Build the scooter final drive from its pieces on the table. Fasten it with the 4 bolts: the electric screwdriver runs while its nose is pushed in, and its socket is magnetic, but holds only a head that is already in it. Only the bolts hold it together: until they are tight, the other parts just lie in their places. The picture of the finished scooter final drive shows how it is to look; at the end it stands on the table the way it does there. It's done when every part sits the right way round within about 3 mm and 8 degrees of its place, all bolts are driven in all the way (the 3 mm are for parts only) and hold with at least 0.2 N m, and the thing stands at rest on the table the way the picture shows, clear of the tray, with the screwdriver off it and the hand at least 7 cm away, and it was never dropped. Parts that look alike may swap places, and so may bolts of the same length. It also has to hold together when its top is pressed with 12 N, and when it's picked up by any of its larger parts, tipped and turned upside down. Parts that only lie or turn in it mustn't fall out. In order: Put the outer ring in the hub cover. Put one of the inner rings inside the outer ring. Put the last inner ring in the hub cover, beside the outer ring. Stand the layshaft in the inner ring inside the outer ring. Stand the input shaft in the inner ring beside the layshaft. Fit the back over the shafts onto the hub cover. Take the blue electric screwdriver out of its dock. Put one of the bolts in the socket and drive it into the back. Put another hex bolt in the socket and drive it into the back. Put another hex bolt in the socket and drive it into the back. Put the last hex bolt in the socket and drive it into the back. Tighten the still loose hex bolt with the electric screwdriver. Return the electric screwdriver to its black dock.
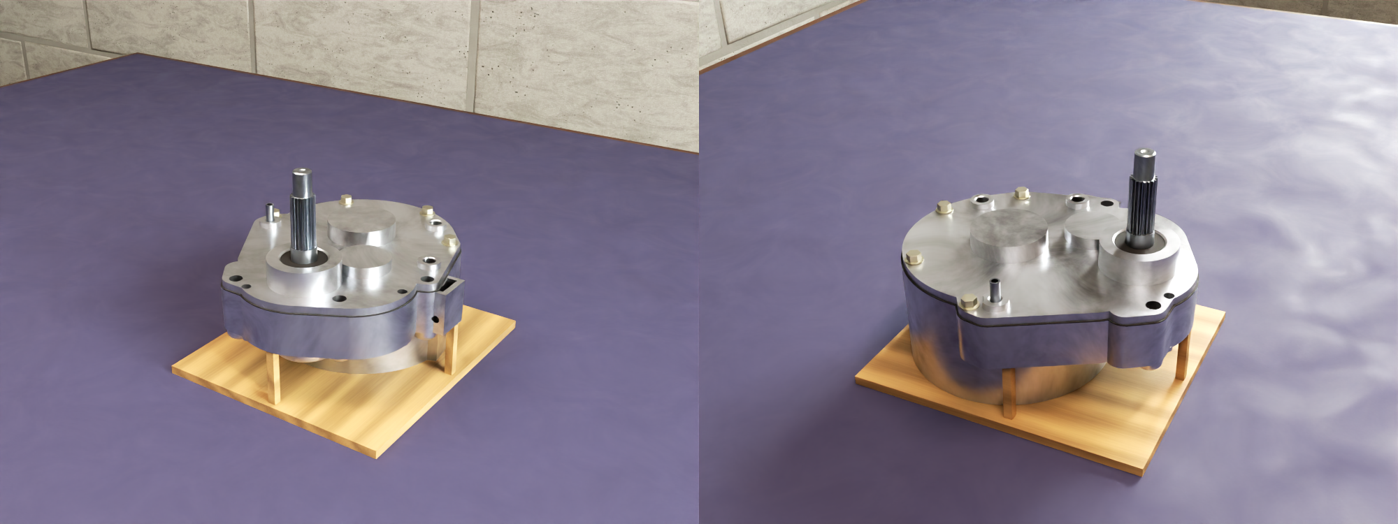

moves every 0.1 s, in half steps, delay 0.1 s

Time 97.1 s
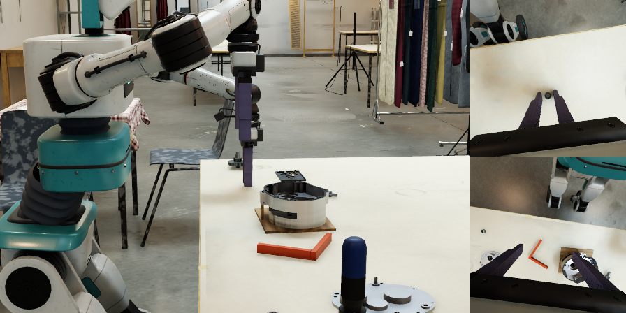C512 R503566611499600501495499600128e477516542 L507630744500600501495499600029e442544776

hold
hold
hold
hold
hold
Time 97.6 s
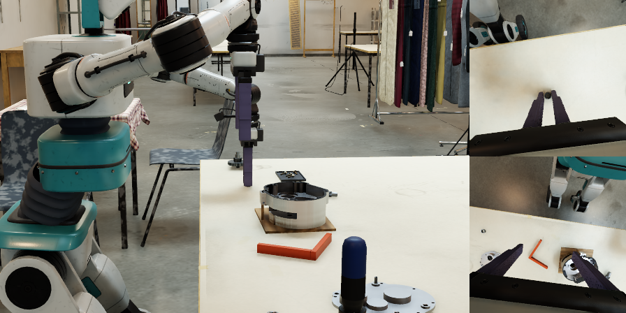C512 R503566611499600501495499600128e477516542 L507630744500600501495499600020e442544776

L500500500500500500496
hold
L500500500500500500497
hold
L500500500500500500492
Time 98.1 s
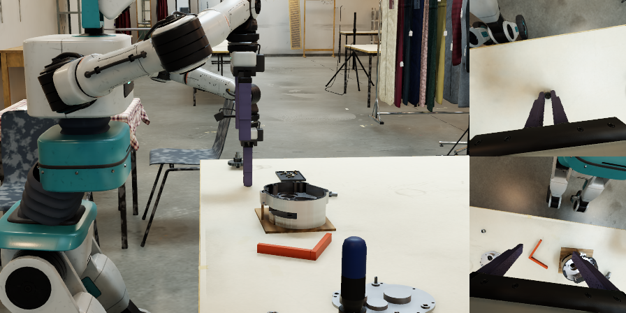C512 R503566611499600501495499600128e477516542 L507630744500600501494499600016e442544776

L500500500500500500492
L500500500500500500492
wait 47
L500496500
L500488500
L500472496
